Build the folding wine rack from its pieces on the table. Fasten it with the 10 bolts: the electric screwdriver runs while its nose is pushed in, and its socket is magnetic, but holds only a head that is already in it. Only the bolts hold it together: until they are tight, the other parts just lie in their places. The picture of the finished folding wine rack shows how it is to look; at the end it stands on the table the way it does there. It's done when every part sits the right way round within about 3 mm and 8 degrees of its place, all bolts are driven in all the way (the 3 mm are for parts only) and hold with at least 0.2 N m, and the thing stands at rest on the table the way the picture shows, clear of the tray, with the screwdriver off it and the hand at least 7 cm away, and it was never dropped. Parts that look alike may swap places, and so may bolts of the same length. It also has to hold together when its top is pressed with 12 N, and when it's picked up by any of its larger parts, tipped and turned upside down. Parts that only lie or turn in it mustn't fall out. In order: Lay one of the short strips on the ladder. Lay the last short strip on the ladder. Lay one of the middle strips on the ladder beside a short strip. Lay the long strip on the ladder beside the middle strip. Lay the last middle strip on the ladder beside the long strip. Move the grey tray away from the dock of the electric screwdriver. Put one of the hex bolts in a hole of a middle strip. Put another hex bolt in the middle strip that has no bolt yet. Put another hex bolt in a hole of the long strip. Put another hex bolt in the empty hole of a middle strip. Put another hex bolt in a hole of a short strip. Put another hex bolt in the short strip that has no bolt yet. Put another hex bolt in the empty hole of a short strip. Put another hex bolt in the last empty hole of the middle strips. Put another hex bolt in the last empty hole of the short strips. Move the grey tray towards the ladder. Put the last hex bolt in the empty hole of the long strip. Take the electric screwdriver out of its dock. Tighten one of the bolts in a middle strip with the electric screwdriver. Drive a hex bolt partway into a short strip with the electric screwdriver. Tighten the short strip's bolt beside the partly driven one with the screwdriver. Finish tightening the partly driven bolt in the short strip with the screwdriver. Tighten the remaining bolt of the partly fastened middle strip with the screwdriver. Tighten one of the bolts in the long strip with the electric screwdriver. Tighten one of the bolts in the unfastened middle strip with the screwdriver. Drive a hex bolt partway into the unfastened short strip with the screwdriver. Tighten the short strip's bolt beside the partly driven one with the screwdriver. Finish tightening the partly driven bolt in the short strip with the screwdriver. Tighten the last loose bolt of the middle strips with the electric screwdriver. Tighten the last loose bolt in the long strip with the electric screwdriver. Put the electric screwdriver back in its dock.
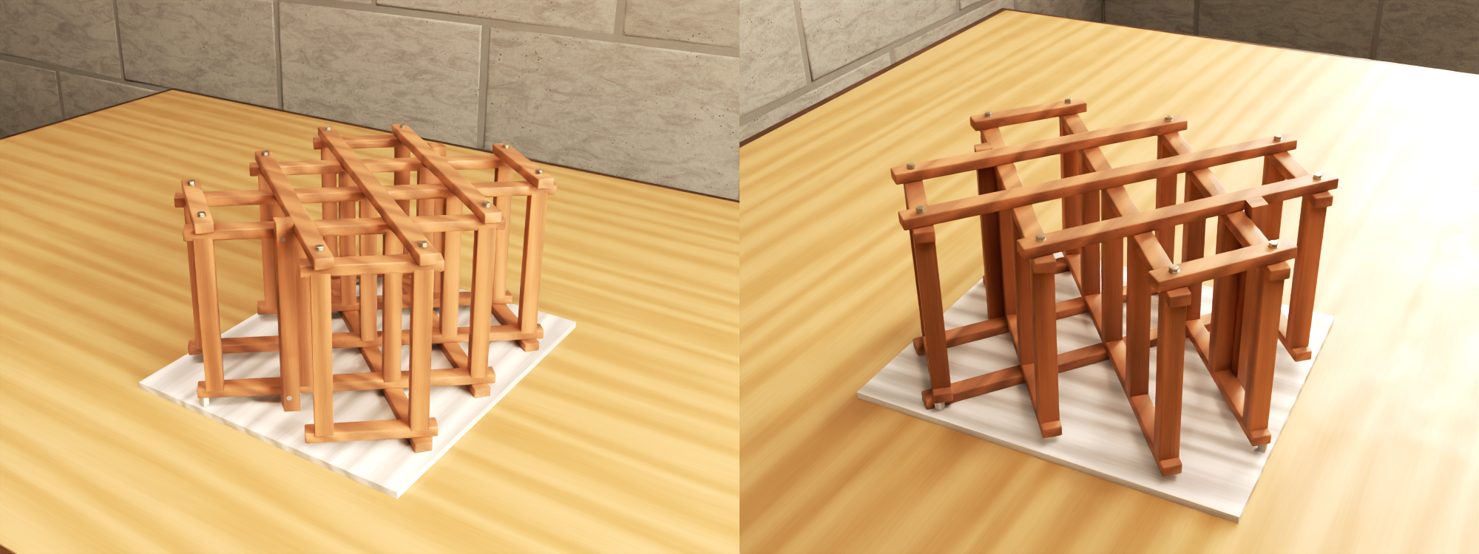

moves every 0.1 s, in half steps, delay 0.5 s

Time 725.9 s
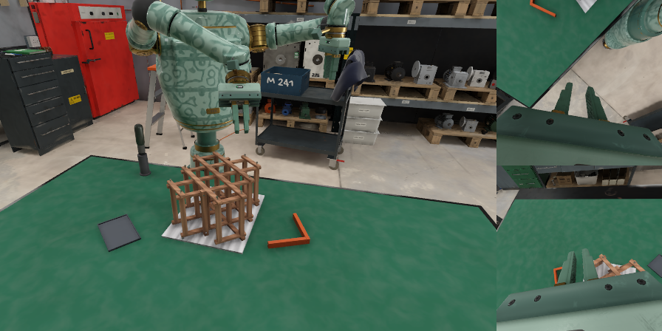C528 R496568423509570429401500487013e428501482 L571549506500600499468501595026e585511575

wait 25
B502504498
B505511494
B508519490
B511526486
B515533482
B518539479
B520544476
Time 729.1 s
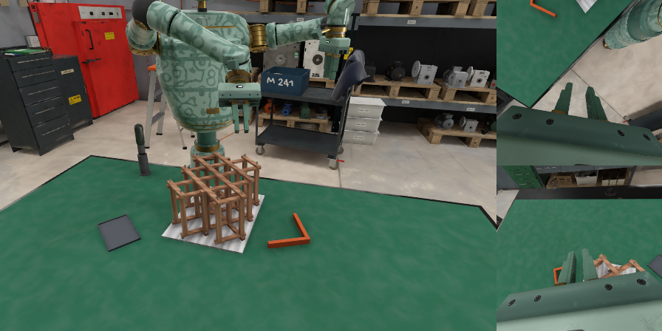C528 R496568423509570429401500488013e429501482 L571548506501600499468501595026e586510574

R502500499 B523549473
B525553471
B526556470
B527558468
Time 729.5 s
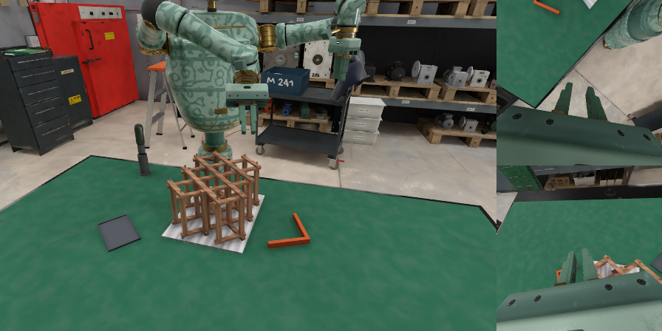C528 R501568421506570429400500491013e436501483 L580548501501600499472501596026e597510568

B527559468
B527558469
B527558469
B526556470
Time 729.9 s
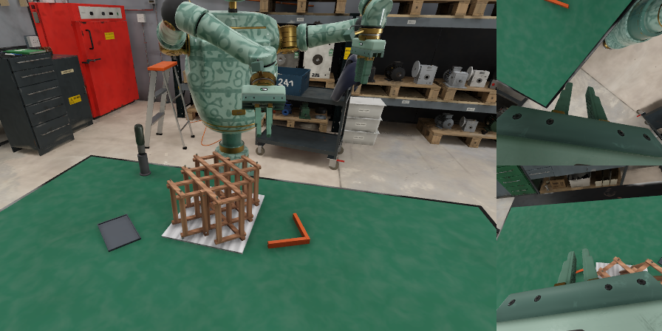C528 R511568415501570429400500499013e451501482 L596548489500600499480501598026e618510555

B524553471
B522548474
B521544476
B518538479
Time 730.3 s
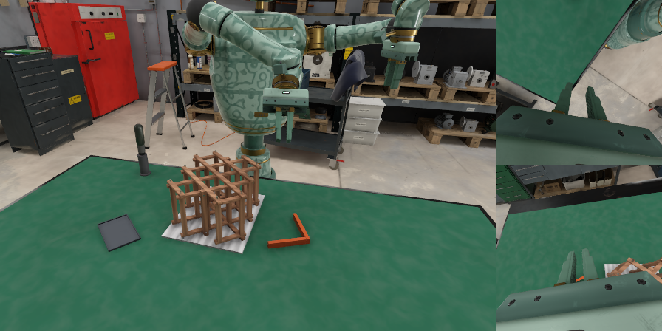C528 R524568407493570429400500510013e473501480 L616548472500600499490501600026e647510533

B514532483
B511525487
B508518490
B505511494
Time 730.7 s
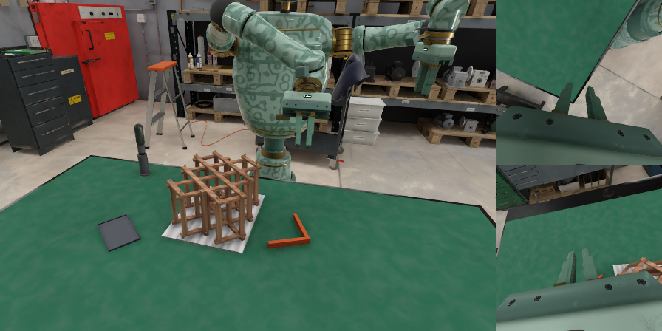C528 R533568401488570430401500517013e485501477 L629549458500600499498501600026e662510519

hold
hold
hold
hold
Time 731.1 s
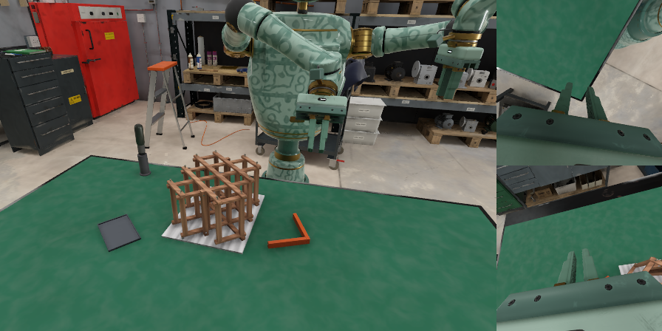C528 R539568395484570431403500522013e495501475 L638549447500600500503500600026e674510507

hold
hold
hold
hold
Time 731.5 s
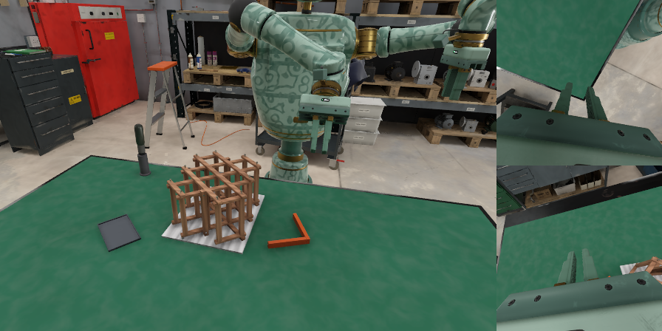C528 R539568394483570431403500523013e497501474 L639549445500600499504501600026e676510505

hold
hold
hold
hold
